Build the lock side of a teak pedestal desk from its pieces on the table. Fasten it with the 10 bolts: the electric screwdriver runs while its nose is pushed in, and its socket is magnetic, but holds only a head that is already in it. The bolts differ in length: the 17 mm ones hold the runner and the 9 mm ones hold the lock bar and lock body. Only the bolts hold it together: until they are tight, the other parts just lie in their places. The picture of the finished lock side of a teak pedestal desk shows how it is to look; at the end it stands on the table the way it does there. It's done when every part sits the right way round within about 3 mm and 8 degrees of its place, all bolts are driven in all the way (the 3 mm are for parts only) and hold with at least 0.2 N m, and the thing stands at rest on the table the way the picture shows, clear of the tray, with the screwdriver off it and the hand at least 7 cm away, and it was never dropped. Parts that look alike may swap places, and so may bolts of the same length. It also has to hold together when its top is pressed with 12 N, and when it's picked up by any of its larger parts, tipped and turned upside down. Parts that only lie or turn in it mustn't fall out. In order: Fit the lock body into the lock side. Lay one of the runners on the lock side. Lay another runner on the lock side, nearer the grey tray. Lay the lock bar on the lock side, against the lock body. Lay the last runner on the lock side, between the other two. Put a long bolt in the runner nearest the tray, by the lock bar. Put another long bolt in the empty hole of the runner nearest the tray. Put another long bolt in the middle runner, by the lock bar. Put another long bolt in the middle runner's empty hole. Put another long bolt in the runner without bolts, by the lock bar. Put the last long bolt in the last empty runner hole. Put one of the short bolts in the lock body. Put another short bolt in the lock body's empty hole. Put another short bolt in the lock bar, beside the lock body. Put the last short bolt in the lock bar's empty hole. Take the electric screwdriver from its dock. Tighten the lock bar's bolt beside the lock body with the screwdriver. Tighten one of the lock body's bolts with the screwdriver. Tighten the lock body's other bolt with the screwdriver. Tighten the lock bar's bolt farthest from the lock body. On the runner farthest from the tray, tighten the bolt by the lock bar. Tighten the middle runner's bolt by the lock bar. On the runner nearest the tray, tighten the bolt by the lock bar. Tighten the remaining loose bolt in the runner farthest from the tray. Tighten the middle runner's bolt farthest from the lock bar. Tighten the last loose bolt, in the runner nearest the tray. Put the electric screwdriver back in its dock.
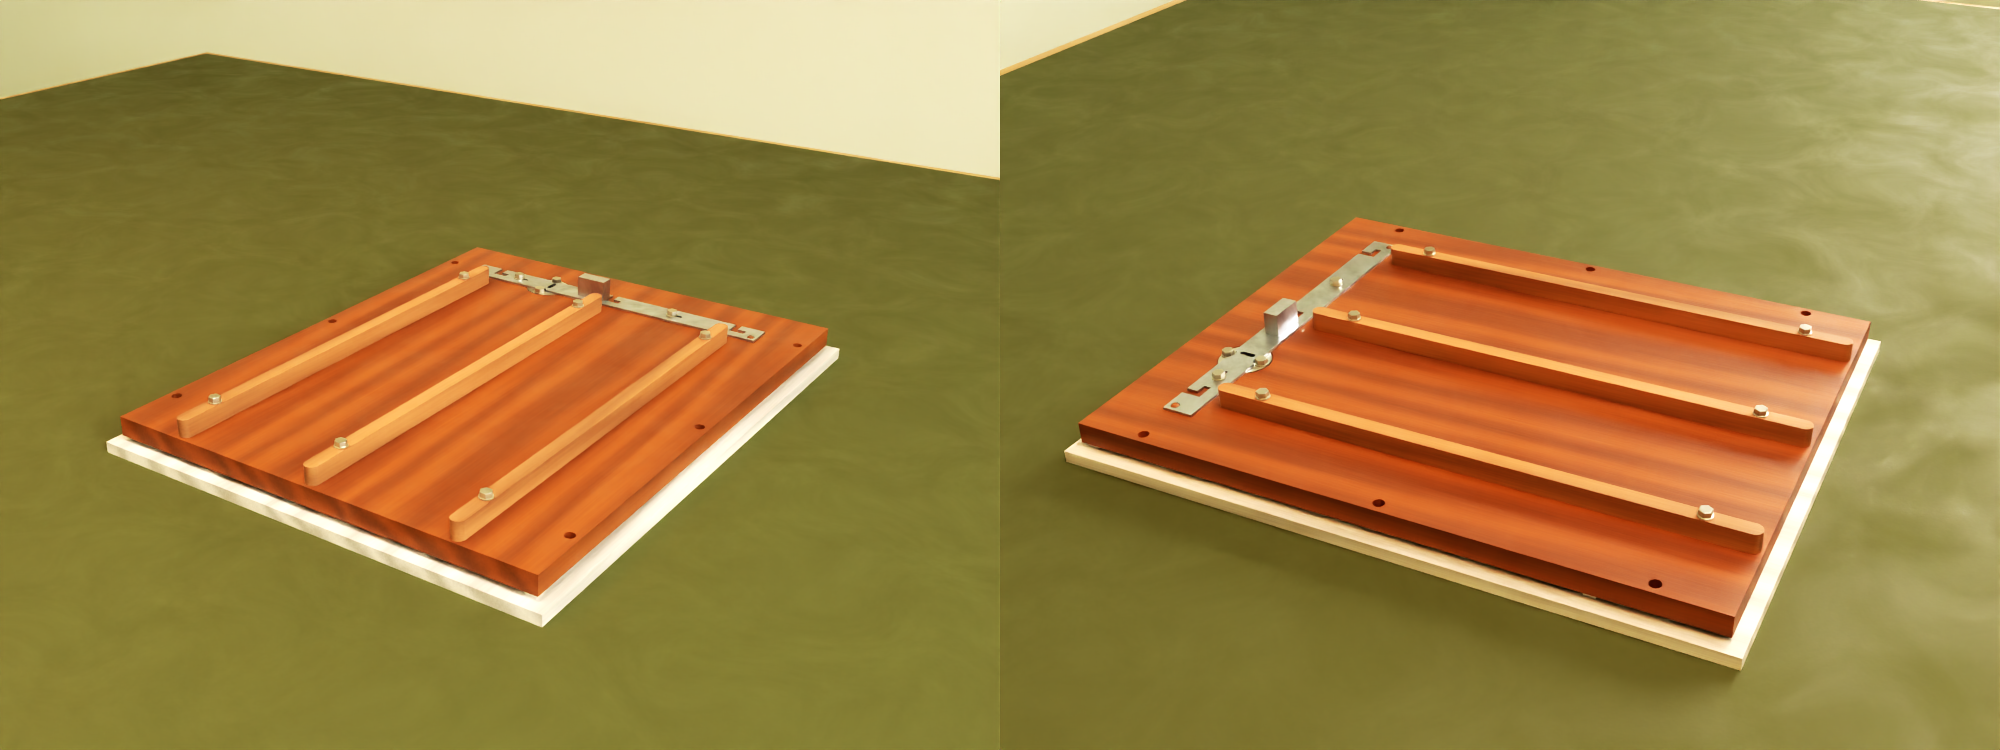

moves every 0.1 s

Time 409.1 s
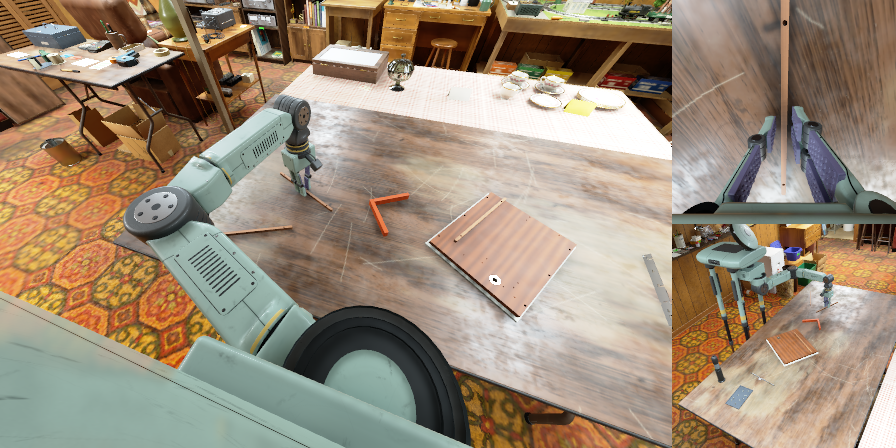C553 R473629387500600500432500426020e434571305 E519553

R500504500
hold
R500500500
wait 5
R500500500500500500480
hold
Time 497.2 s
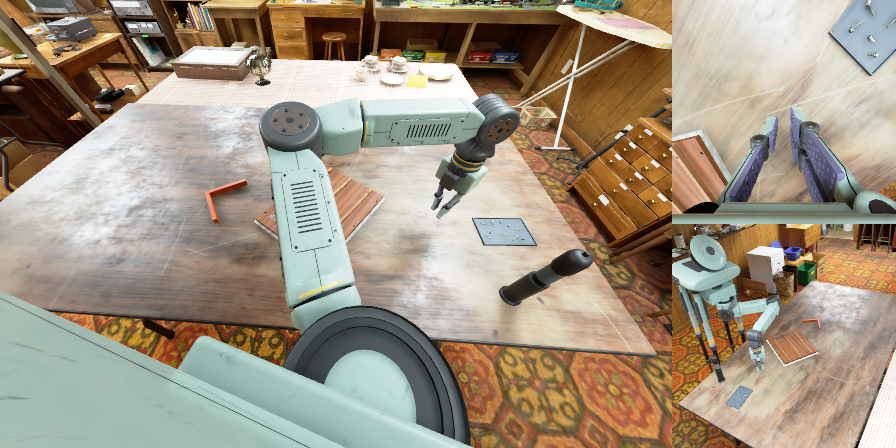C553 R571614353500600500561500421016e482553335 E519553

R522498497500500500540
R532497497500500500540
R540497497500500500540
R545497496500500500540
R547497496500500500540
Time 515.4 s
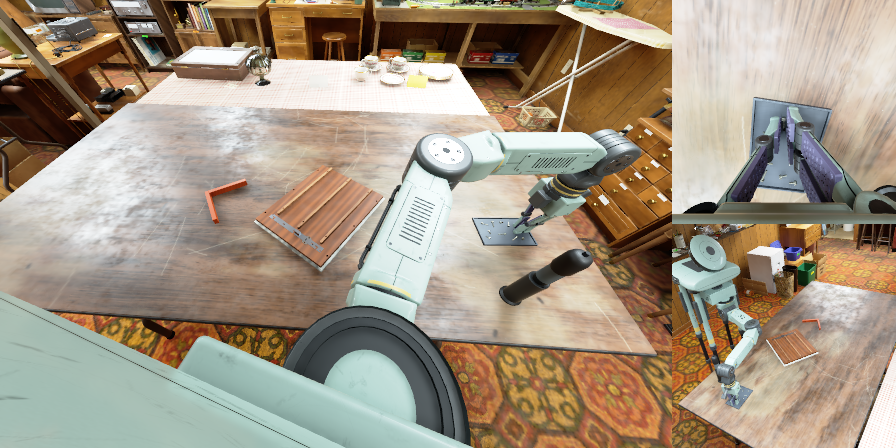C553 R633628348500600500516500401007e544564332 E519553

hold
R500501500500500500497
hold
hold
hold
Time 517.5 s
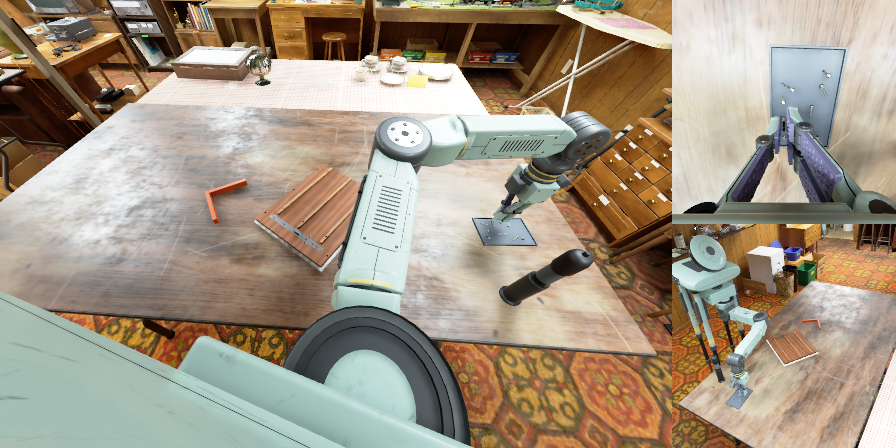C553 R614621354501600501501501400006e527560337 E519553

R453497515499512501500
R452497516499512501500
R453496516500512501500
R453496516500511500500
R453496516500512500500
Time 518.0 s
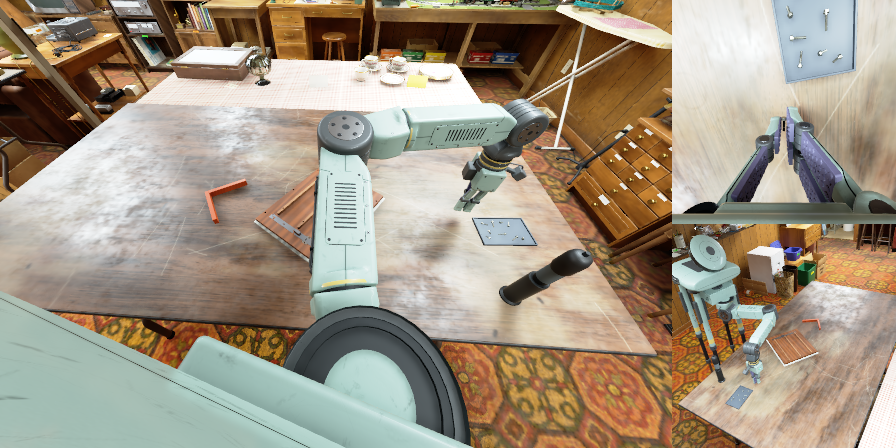C553 R592619361501600501481501402006e503558339 E519553

R453497516499512501500
R452497515499511501500
R453497513500511501500
R454496513500512501500
R453496514500512500500
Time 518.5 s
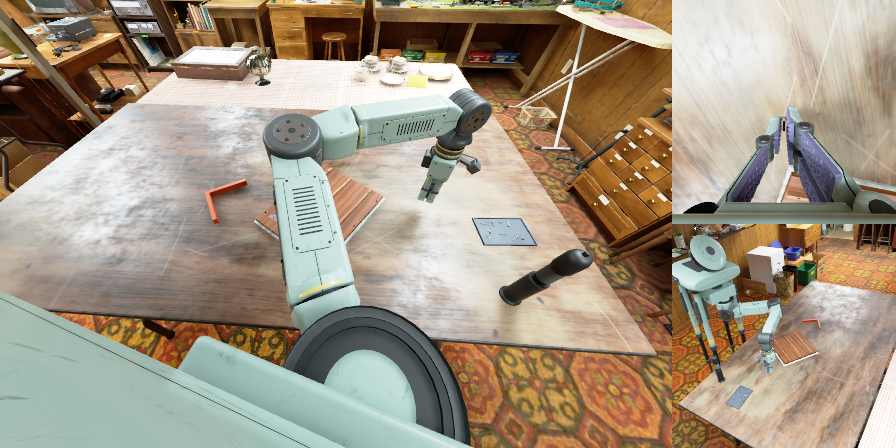C553 R564617369500600501459501409006e482558336 E519553

R452496514499511500500
R451496515499511501500
R454497514500511501500
R458501513500510500500
R465507511500507500500
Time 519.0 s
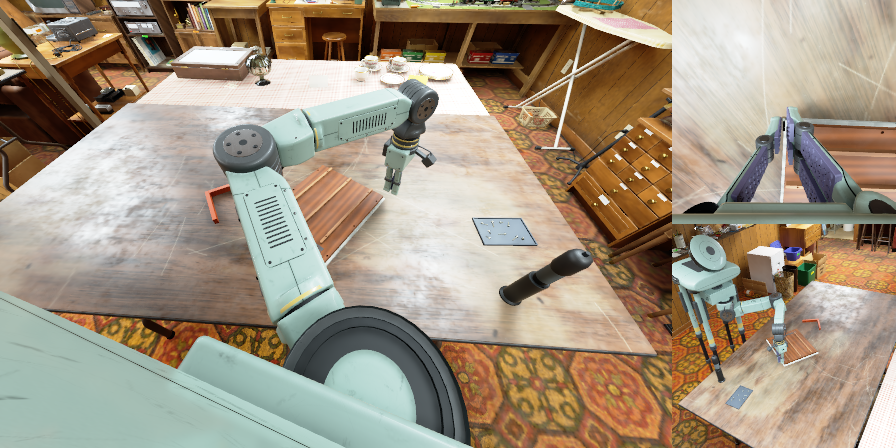C553 R540616376501600500442501419006e464559329 E519553

R474512509500504501500
R486512505500502501500
R493508503
R497504501
hold
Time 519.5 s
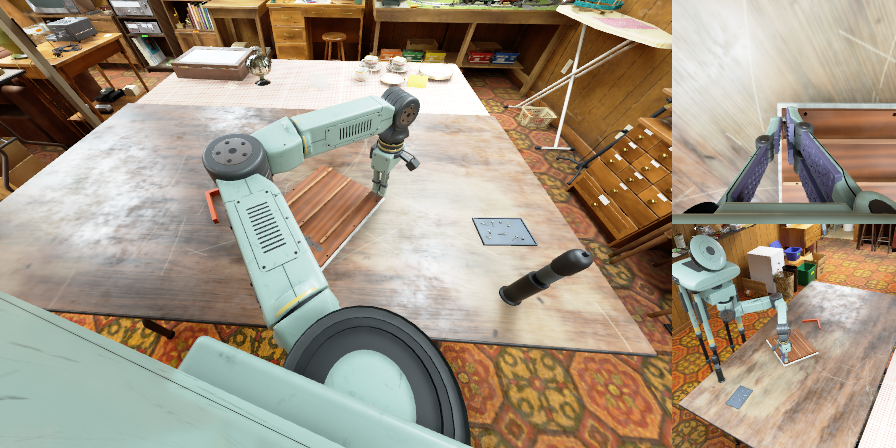C553 R534621378500600500440500420006e459561326 E519553

hold
hold
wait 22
R500502501500498500500
R501504501500497500500
R501506501
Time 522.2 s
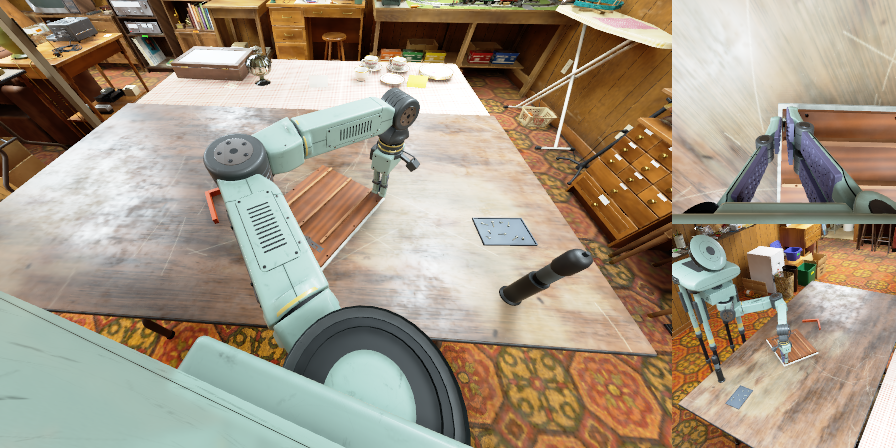C553 R534622378500600500442500419006e459562327 E519553

R500505501500499500500
R500503500
R500501500
hold
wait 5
R500501499
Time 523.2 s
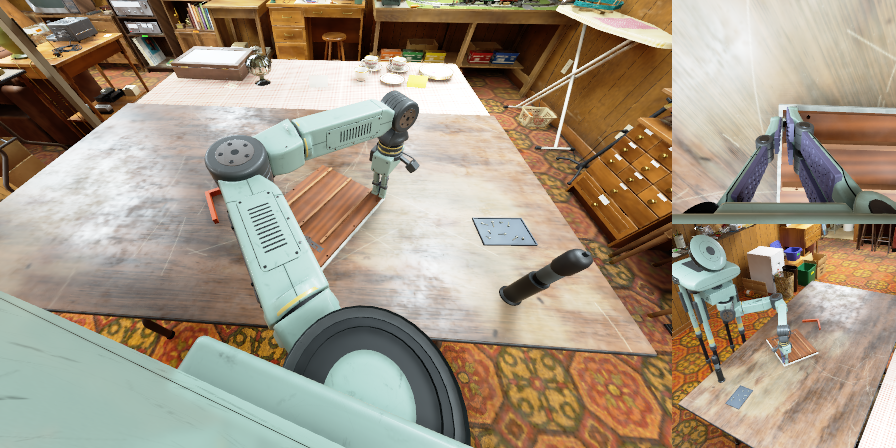C553 R534623378500600500442500418006e460562327 E519553

R500502499
R500503500
R500503500
hold
R500502500
hold
R500501500
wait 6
Re500495499
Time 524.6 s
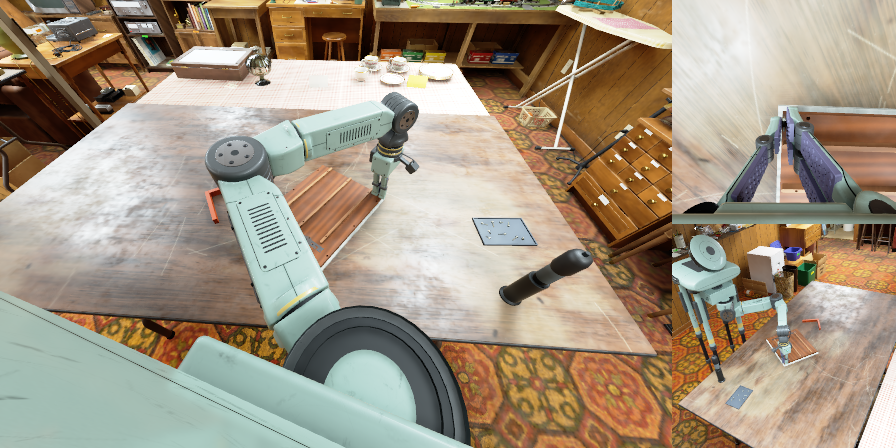C553 R534623378500600500442500418006e459563327 E519553

hold
hold
R500501500500500500506
hold
hold
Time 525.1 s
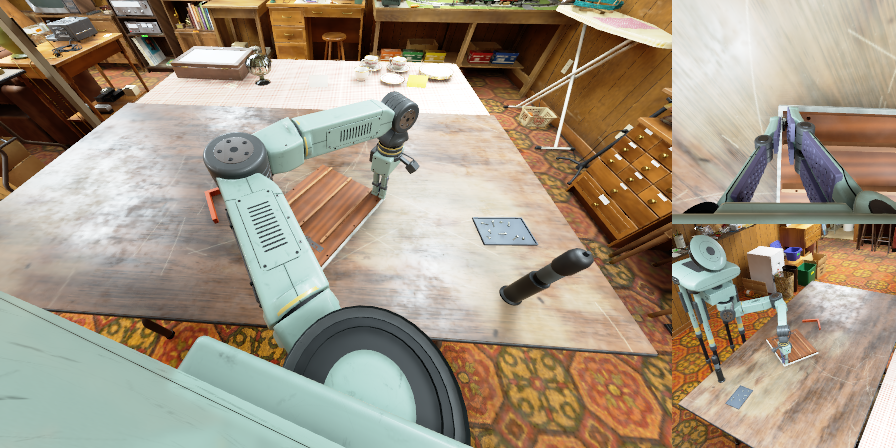C553 R534623378500600500442500418011e460561327 E519553

hold
hold
R500497500500498500500
R501492500500494500500
R501491501500485500500
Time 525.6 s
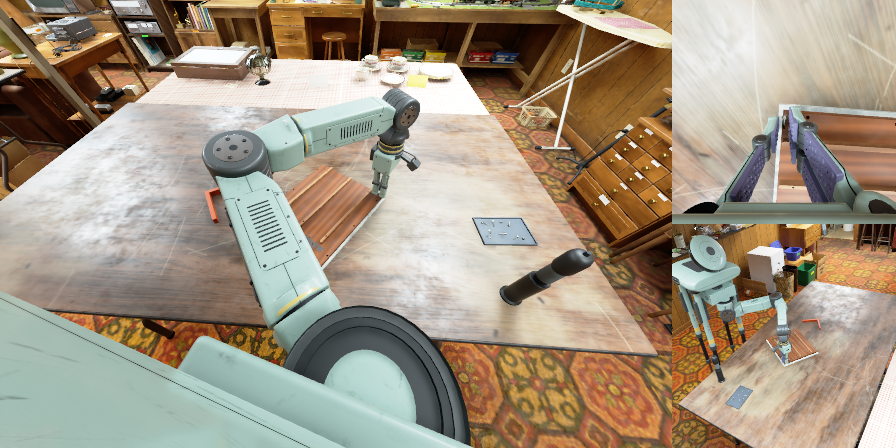C553 R534621378500600500447500415012e460560326 E519553

R502494501500475500500
R501497501500468500500
R501499501500466500500
R501500501500465500500
R501500501500466500500
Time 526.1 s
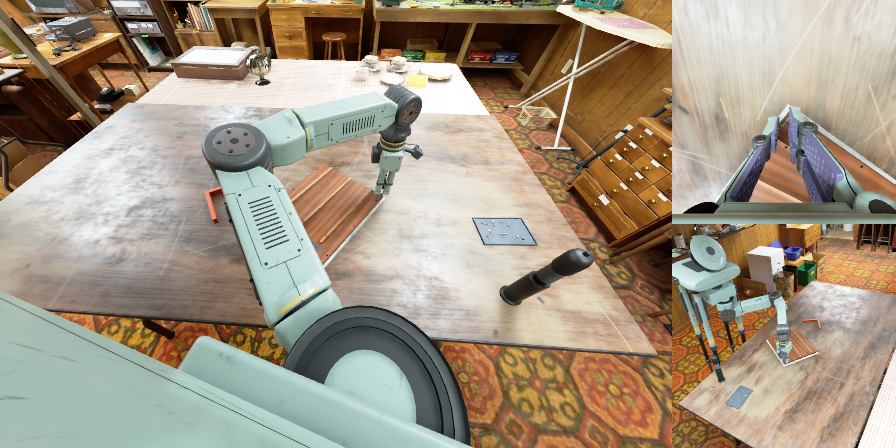C553 R535620379500600500504500400012e461557327 E519553

R500500501500465500500
R500500501500465500500
R501500501500465500500
R501500501500466500500
R500500501500466500500
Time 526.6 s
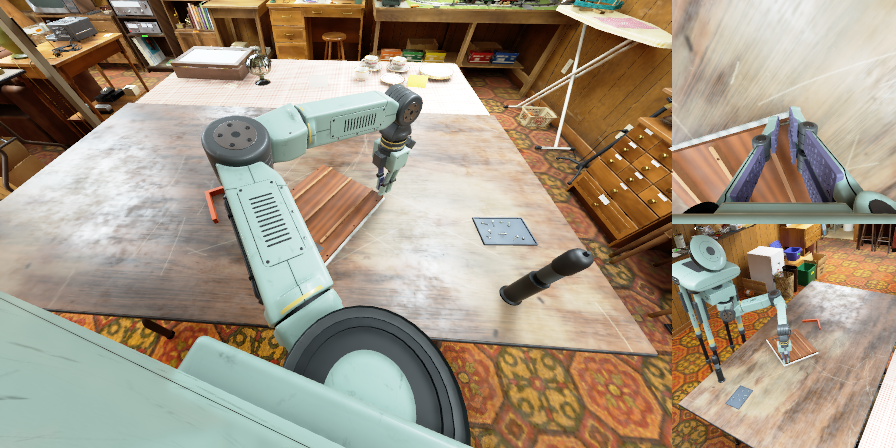C553 R535620380500600500563500422012e462554326 E519553

R499499501500465500500
R499499500500465500500
R499500500500466500500
R499500500500466500500
R499500500500465500500
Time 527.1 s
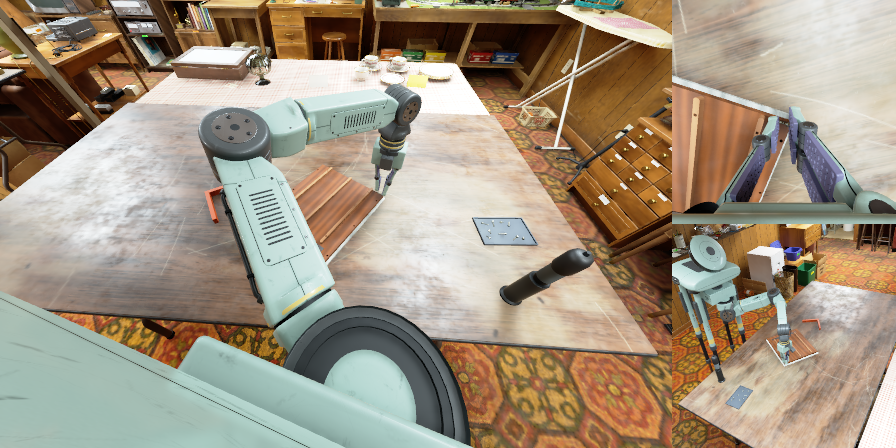C553 R534620380500600499597500475012e462551326 E519553

R499500500501465500500e499496499
R499500499501466500500
R499500499500466500500
R499500499500465500500
R499500498500465500500
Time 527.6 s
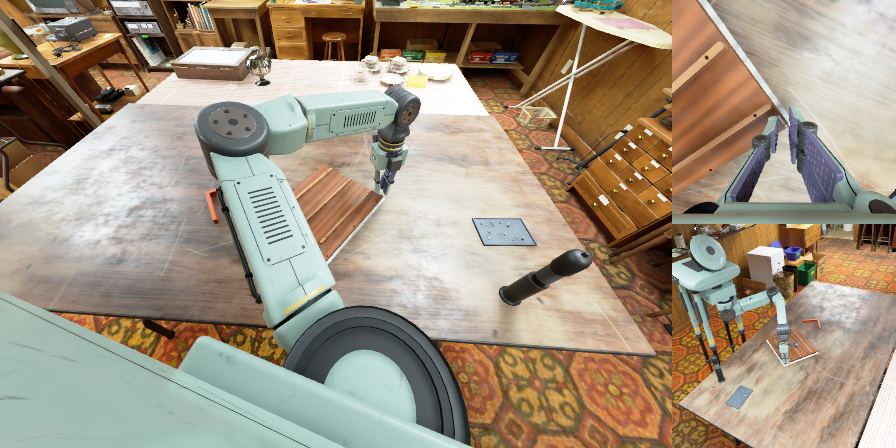C553 R534621379500600500593500538012e462548325 E519553

R499500498500465500500
R500500499500467500500
R501501498501469501500
R501501498505478505500e505495500
R501502498508488509500e507499503
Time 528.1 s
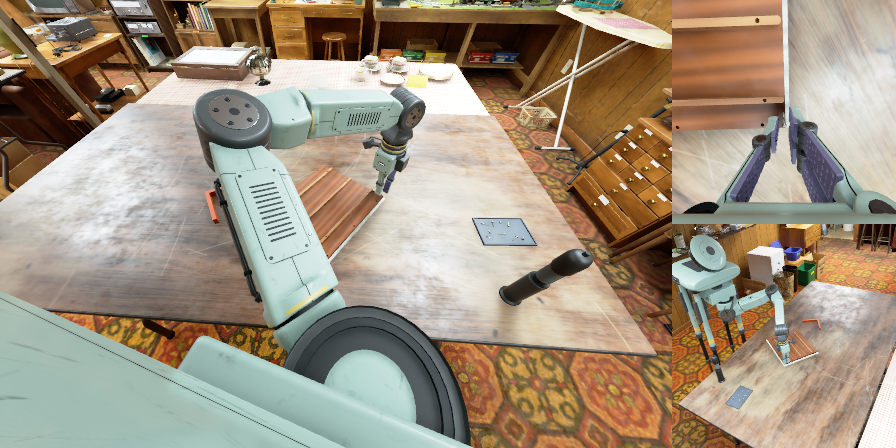C553 R534620378494600504562500579012e464544324 E519553

R501503499510496512500e511502506
R502502499510499514500e514502508
R502502498511500515500e516504510
R503501498511500515500e518504510
R502501499511500515500
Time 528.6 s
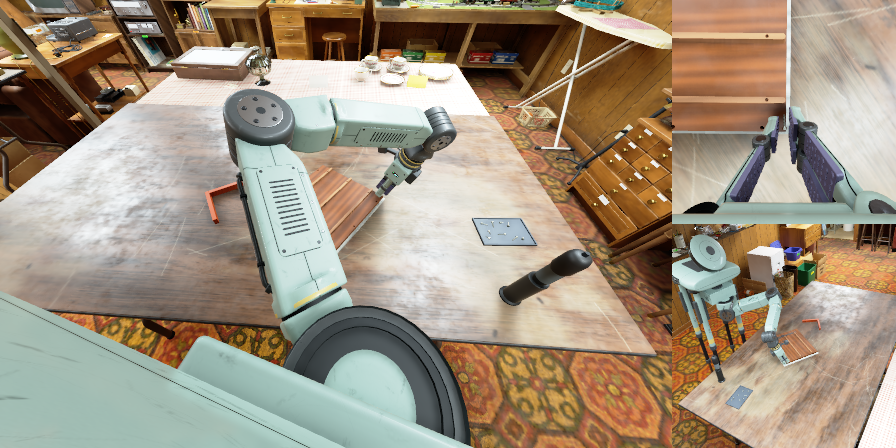C553 R535622377470593522560500580012e471546329 E519553

R502500499512500515500
R502500499512500515500
R502501498511500515500
R502501499511500515500
R502501498511500515500
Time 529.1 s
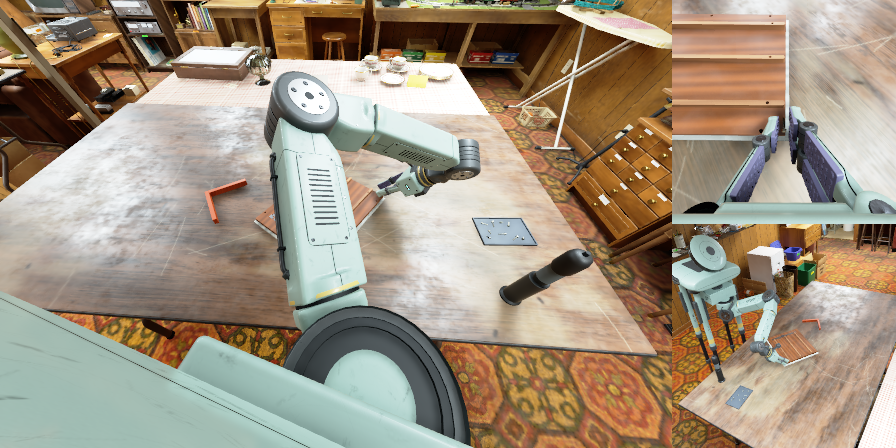C553 R536622377446574540560500580012e486542332 E519553

R502502498511500515500
R502502498512500515500
R502502498512500515500
R502502498512500515500e536505504
R502502499511500515500
